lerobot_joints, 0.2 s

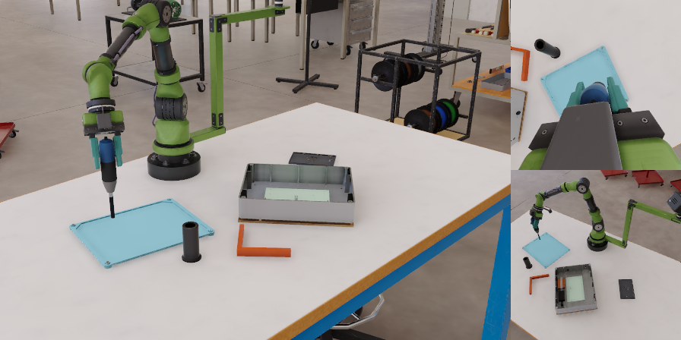R joints 53 12 -14 104 13 54 -69, 251 -390 213, 40 -21 -89, -44 -90 1, 42. Camera 1523 -1155 803, -65 65 -39, 71 71 0
{"j1.pos": 52.6, "j2.pos": 11.9, "j3.pos": -13.7, "j4.pos": 103.7, "j5.pos": 13.2, "j6.pos": 53.7, "j7.pos": -69.4, "grip.pos": 44}

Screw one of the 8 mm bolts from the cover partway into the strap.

{"j1.pos": 54.3, "j2.pos": 12.0, "j3.pos": -19.1, "j4.pos": 104.7, "j5.pos": 15.6, "j6.pos": 53.8, "j7.pos": -72.3, "grip.pos": 2}
